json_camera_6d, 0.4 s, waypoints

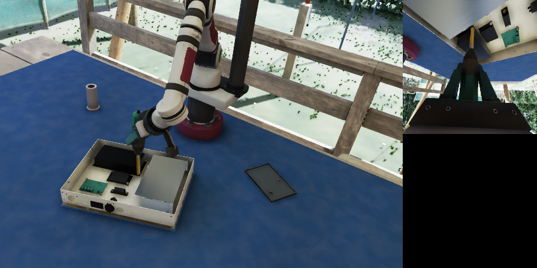R -182 13 1020, -48 28 83, -78 30 -55, 34. Camera 768, 9 -81 -58
{"arm": {"position": [-0.182, 0.013, 1.020], "rotation": [0.403, 0.912, -0.074, -0.779, 0.300, -0.550], "gripper": 0.034}}

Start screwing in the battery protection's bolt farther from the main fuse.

{"arm": {"position": [-0.181, 0.011, 1.018], "rotation": [0.399, 0.915, -0.066, -0.780, 0.300, -0.550], "gripper": 0.000}}
